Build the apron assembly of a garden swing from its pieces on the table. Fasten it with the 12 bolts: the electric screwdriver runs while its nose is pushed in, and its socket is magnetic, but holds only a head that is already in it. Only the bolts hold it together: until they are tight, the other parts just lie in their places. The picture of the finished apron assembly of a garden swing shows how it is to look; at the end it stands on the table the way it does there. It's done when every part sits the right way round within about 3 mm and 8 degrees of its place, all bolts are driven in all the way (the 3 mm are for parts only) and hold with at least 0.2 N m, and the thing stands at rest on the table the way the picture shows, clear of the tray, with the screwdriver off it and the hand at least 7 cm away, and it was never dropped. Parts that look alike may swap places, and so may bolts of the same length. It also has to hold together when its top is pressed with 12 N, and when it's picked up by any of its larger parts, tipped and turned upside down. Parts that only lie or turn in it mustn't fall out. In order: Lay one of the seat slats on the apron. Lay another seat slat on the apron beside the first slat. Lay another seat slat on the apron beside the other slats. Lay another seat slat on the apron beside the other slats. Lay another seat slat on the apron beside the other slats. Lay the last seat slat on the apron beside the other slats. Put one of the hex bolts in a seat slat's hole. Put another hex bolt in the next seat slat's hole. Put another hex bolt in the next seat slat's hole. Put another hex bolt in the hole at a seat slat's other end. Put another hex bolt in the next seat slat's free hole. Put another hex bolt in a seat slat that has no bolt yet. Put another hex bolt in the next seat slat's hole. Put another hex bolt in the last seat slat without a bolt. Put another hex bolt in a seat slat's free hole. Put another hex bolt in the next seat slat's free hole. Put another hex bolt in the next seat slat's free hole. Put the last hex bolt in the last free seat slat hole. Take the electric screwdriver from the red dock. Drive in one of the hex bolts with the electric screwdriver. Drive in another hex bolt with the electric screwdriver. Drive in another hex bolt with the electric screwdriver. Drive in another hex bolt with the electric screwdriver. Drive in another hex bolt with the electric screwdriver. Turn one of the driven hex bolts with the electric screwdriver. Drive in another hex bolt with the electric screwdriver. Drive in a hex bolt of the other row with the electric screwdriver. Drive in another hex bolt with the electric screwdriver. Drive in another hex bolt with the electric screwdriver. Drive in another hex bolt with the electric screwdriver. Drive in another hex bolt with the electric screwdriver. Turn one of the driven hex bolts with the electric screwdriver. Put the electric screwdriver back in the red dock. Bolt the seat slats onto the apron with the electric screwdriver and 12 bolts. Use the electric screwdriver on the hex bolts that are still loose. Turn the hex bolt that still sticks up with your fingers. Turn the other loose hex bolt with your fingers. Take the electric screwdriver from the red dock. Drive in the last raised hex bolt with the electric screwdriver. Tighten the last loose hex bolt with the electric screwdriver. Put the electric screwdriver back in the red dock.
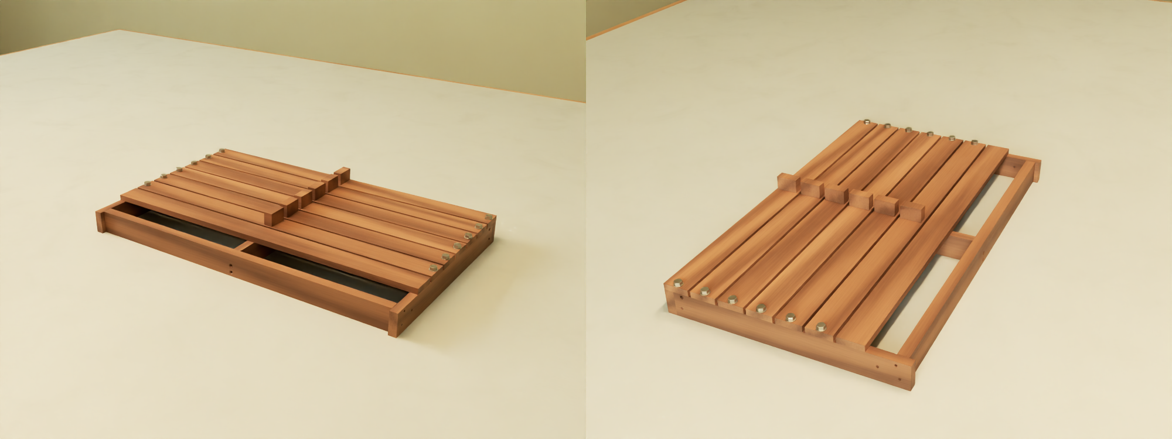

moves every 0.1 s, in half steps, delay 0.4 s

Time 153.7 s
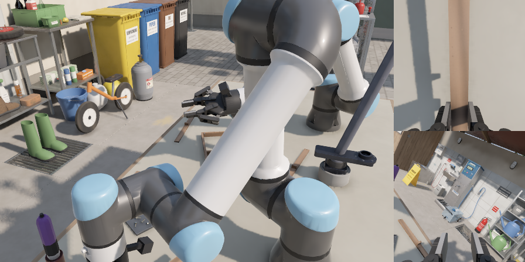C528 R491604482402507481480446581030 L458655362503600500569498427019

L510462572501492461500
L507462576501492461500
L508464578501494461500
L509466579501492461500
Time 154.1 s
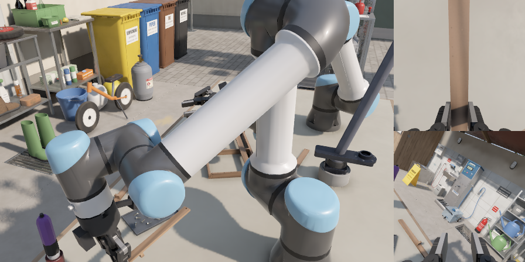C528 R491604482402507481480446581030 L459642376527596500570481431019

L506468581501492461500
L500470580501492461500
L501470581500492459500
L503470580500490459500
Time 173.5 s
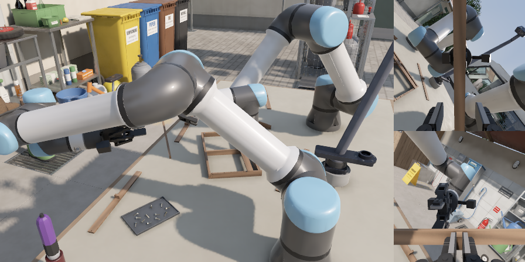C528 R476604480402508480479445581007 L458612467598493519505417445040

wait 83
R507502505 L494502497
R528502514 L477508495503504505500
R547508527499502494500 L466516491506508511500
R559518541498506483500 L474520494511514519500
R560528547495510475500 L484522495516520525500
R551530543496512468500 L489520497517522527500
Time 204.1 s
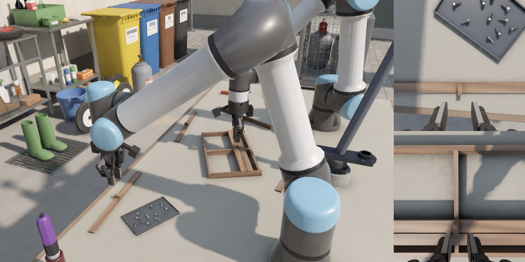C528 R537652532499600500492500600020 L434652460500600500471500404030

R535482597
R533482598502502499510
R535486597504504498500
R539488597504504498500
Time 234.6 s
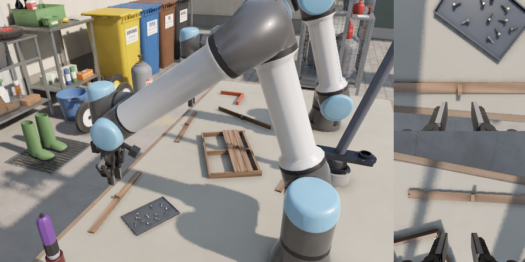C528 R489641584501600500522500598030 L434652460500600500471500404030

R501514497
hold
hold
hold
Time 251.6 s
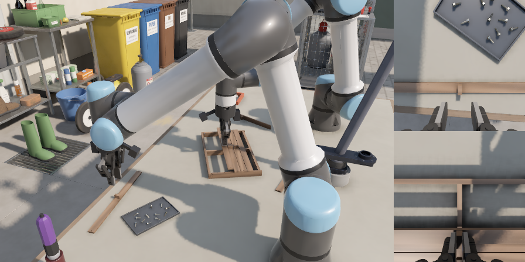C528 R524659526500600500492500600007 L434652460500600500471500404030

hold
hold
hold
hold
hold
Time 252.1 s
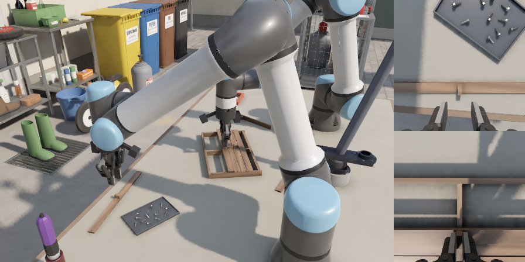C528 R524661526499600500492500600007 L434652460500600500471500404030

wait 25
R500504500
R500508500
R500508500
R500504500
R500502500
R500502500500500500514
R500502500500500500513
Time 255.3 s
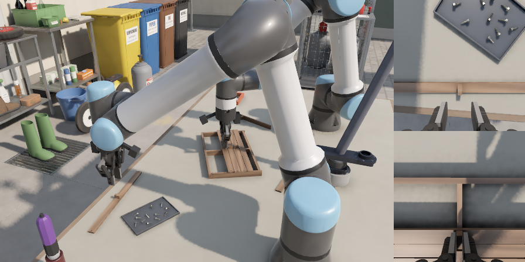C528 R524662526500600500492500600007 L434652460500600500471500404030

hold
hold
hold
hold
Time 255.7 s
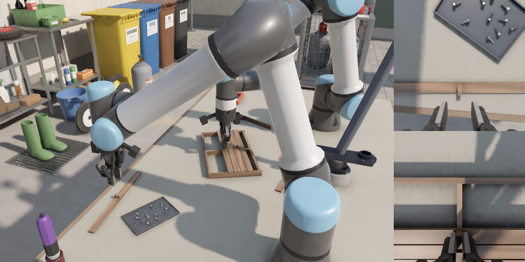C528 R524662526500600500492500600021 L434652460500600500471500404030

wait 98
L500500500500500500494
L500512500
L500528500
L500538500
L500538500
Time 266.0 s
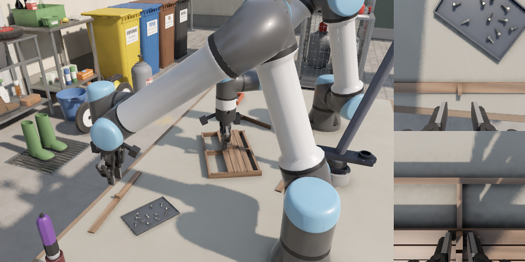C528 R524662526500600500492500600020 L434652460500600500471500404023

L500534500
L500532500500502500500
L499528498
L499524498
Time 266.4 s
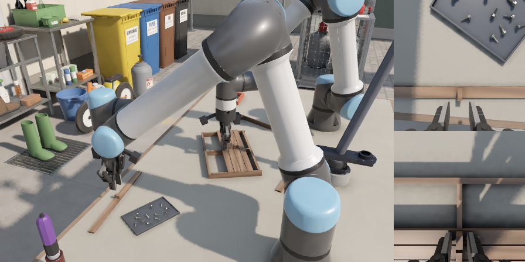C528 R524662526499600500492500600020 L434659460500600500471500404024

L500518500
L501514502502500499476
L500508500
hold
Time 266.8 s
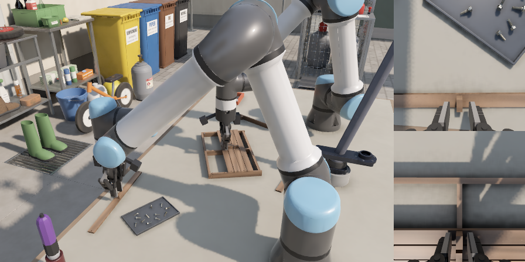C528 R524662526499600500492500600020 L434665460501600500471500404024

L500502500
hold
hold
hold
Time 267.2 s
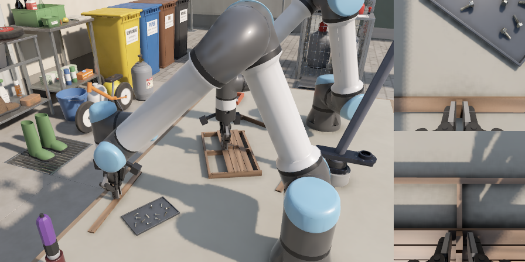C528 R524662526499600500492500600020 L434667460501600501471501404007

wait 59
R500498500 L500500500
R500480500 L499480503
R504456503 L501454506
R516434512 L518436520500498500500
R530424525 L541436537500496500500
R543426536 L561446549498492501500
R554432544501500497500 L570460553500490500500
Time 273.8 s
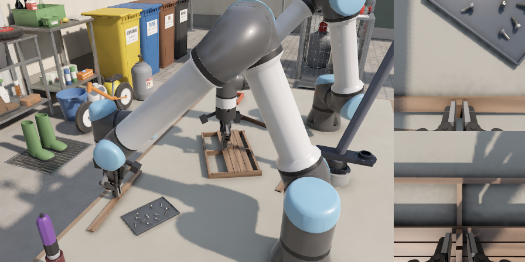C528 R525658527499600500492500600020 L434663461501600501471501404007

R560440547 L576472559500490500500
R562446550501500497510 L581478565500490500500
R566450553 L583482564499488498500
R568452554 L580486559501488497500
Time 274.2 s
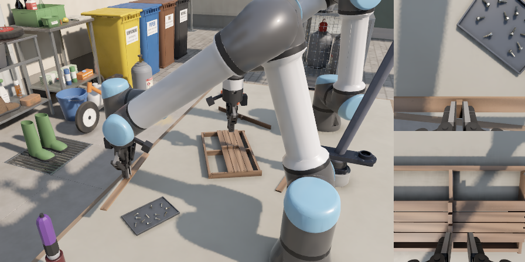C528 R533642534499600500492500600020 L446651470500600500476500403007

R571450555 L581486560502488499500
R570450557 L582488562502490499500
R571450559 L587488564500490500500
R570452557 L590492565500488500500
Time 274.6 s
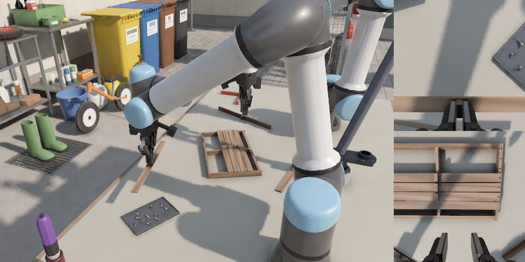C528 R548630545499600499491501600030 L464647484500600500484500401007

R575452557 L589490567502488499500
R575454557 L584492566502490499500
R573456558 L582498567502490499500
R572458561 L581506569500488500500
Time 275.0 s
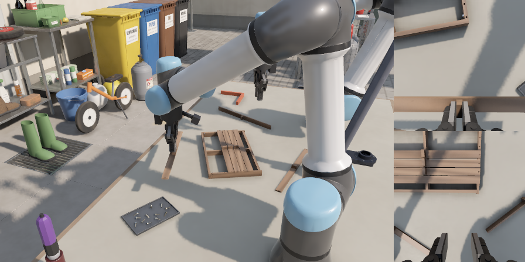C528 R563620557499600499491501600030 L483645498499600500493500400007

R571462564 L582508571502488499500
R571466564 L582512567502490499500
R568478558 L573526558502492499500
R563496548 L556540549502494499500
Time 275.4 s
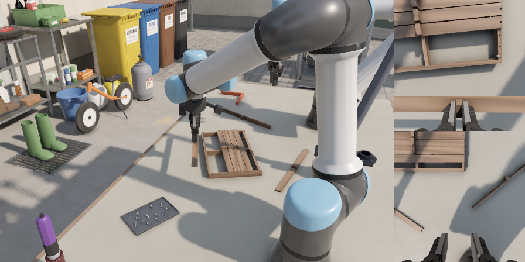C528 R579610569499600499491501600030 L501644512499600499501499400007

R540518528 L533548527
R517534511 L511548508
R505526504 L499532498
R501510502501500497500
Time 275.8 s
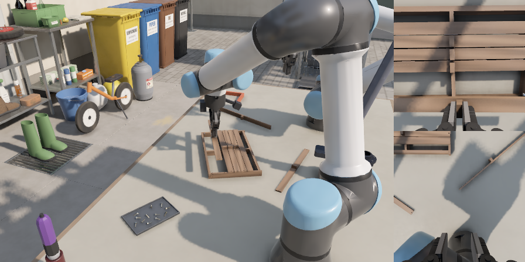C528 R593605581499600499491501600030 L517649525499600499508499400007

hold
L500500500
hold
hold
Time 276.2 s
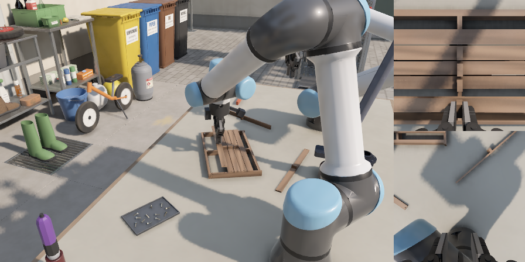C528 R595610583500600499492501600030 L518656526500600500508500400007

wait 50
L500504500
L500512500
L502518499
L502516499
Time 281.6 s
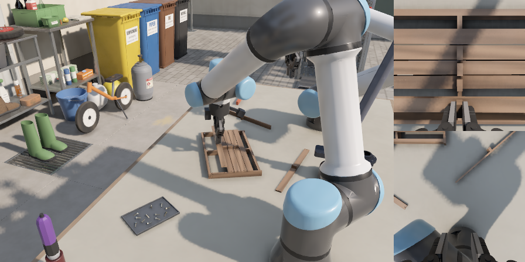C528 R595610583501600500491500600030 L518656526500600500508500400007

L500512500
L500508500
L500506500
hold
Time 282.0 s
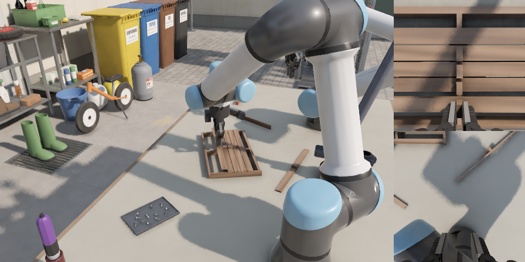C528 R595610583501600500491500600030 L519659526500600500508500400007

hold
hold
hold
hold
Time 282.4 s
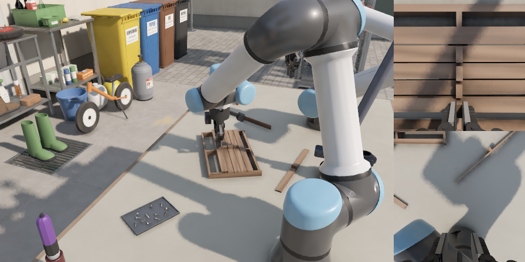C528 R595610583501600500491500600030 L519661526500600500508500400007

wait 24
L500502500
L500506500
L500506500
L500506500
L500504500
L500504500
L500502500500500500514
L500502500500500500513
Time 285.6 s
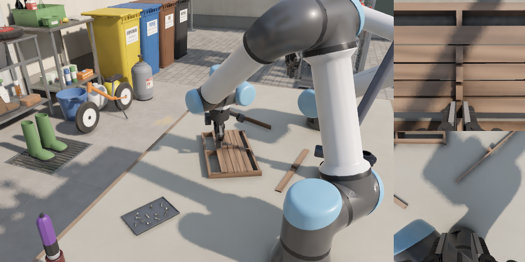C528 R595610583501600500491500600030 L519661526500600500508500400007

hold
hold
hold
hold
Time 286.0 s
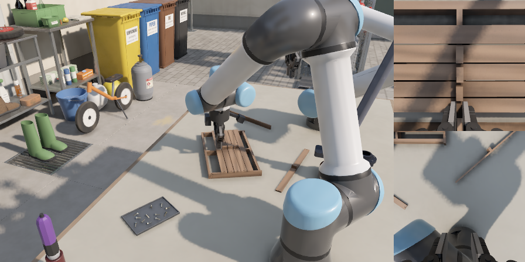C528 R595610583501600500491500600030 L519662526500600500508500400022

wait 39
L500494500
L500472500
L502450499500504500500
L511446494500518500500
L520456491497530499500
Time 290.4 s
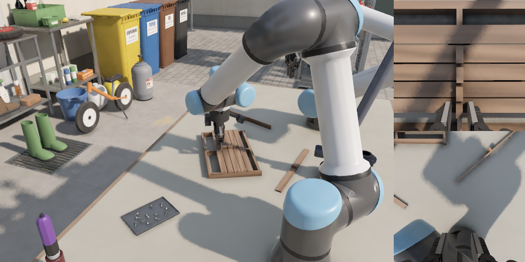C528 R595610583501600500491500600030 L519662526500600500508500400020

L525470491497536499500
L523482492500536500500
L522488490500536500500
L522490490499536498500
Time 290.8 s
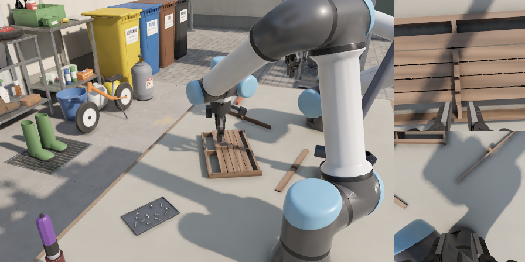C528 R595610583501600500491500600030 L521652525499600500496500400020

L520490491500536500500
L522492490500538500500
L524492489500538500500
L524492489499536498500
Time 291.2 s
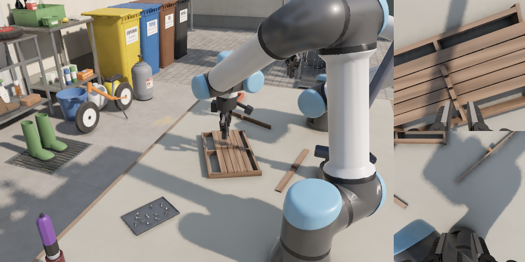C528 R595610583501600500491500600030 L526648523500600500469500405020

L523494492499536498500
L523494492500536500500
L524494494500536500500
L522494495498536501500
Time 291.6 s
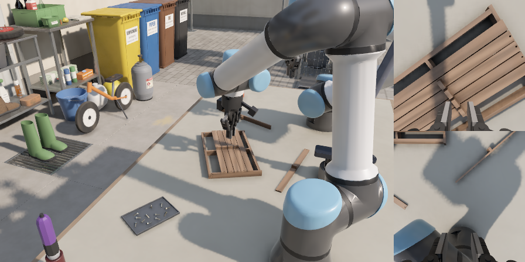C528 R595610583501600500491500600030 L531647521500600500443500418020

L523496492498536501500
L522496490500536500500
L520496491500538500500
L520496491500538500510
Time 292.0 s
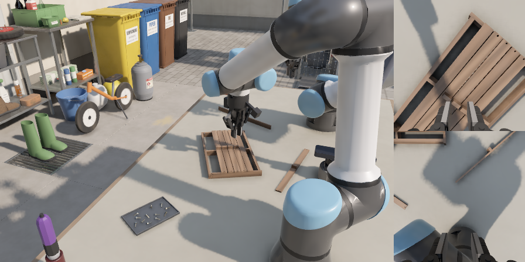C528 R595610583501600500491500600030 L536645519500600500423500436020

L522496490499536498500
L522496490499536498500
L523494492500536500500
L523494492500536500500
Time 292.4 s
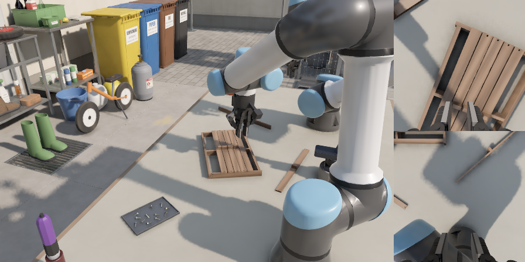C528 R595610583501600500491500600030 L541644517499600500408500461028

L525496491500536500500
L525498491500536500500
L526496493500538500500
L523494492500536500500
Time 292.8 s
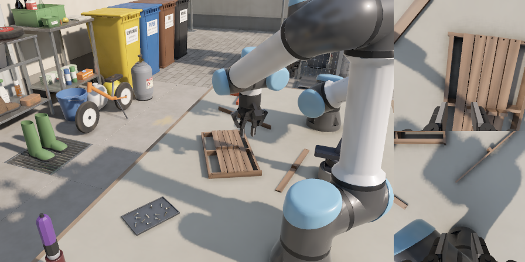C528 R595610583501600500491500600030 L545643515500600500401500487030

L525494491500536500500
L525494491499538498500
L525494491499538498500
L525494491500536500500
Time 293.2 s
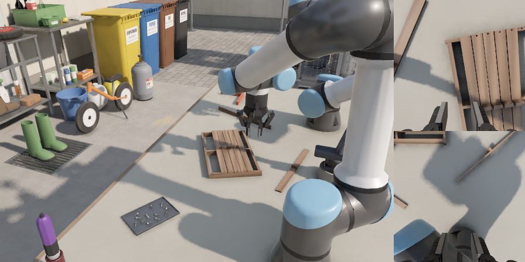C528 R595610583501600500491500600030 L551642513500600501401500515030

L525496491500534500500
L525496491500536500500
L522494490500536500500
L521494493500536500500
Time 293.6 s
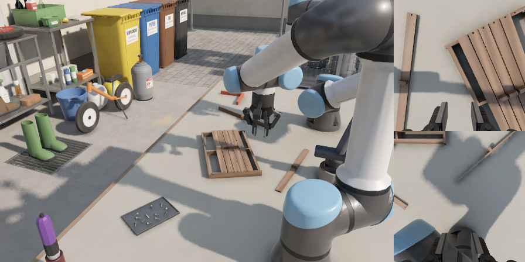C528 R595610583501600500491500600030 L556641511500600500409500542030

L521498493500536500500
L523498492498538501500
L523496492500538500500
L525496491500536500500
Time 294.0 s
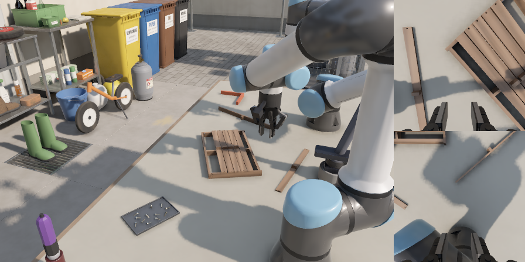C528 R595610583501600500491500600030 L561640509500600501424500565030

L525498491500536500500
L525500491500536500500
L523500492499536498500
L523498492499536498500
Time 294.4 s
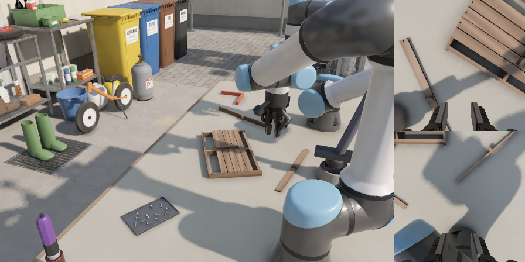C528 R595610583501600500491500600030 L566640508500600500445499584030

L523500492500536500500
L523500492500538500500
L522500490500536500500
L522500490500536500500
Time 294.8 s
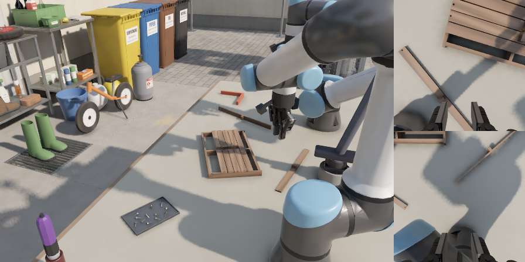C528 R595610583501600500491500600030 L572639506500600500471500596030

L522502490500538500500
L522504490500536500500
L523504492500536500500
L524506494500536500500
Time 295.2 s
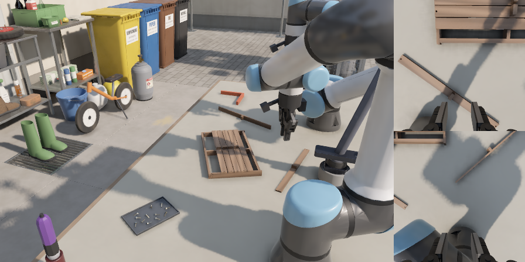C528 R595610583501600500491500600030 L577639504500600500499500600030

L524510494500538500500
L524516494499538498500
L519530494499536498500
L515542494500532500500
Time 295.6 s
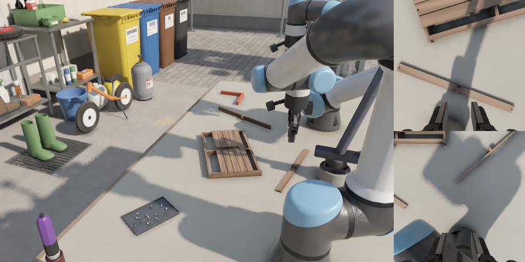C528 R595610583501600500491500600030 L582640502500600500526500597030

L509546495500520500500
L504538498
L501522497
L500506500502500499500
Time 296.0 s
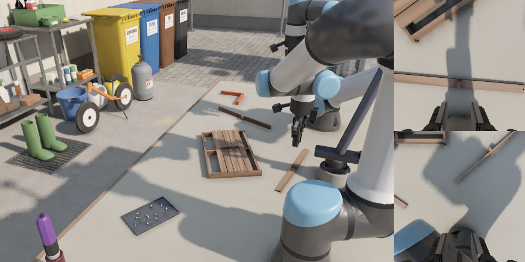C528 R595610583501600500491500600030 L586647501500600500551500586030

hold
L500500500
hold
hold
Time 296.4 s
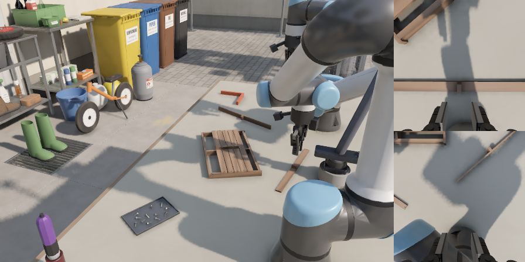C528 R595610583501600500491500600030 L586652500500600500554500584030

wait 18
L500510500500500500494
L500526500
L499538498
L497540499
L498536501
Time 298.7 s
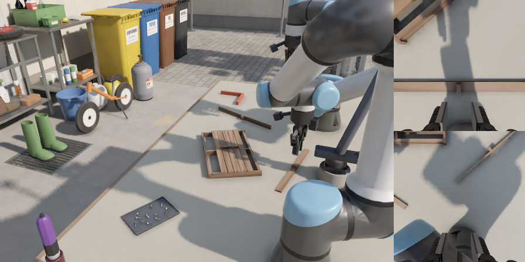C528 R595610583501600500491500600030 L586653500500600500554500584024

L500534500
L500528500498500501500
L499526498
L500520500
